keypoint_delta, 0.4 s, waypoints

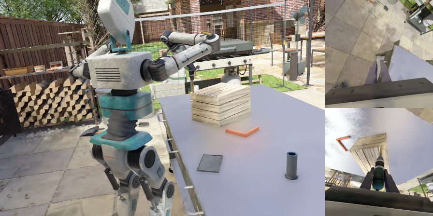R 158 276 1680, 54 82 20, -35 0 94, 34. L -323 313 2045, 18 87 46, 74 -43 52, 12. Base. Camera 1380, -3 29 96, 99 11 0

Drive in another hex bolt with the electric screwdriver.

R508477492488501527514500464 L500500500 B500500500
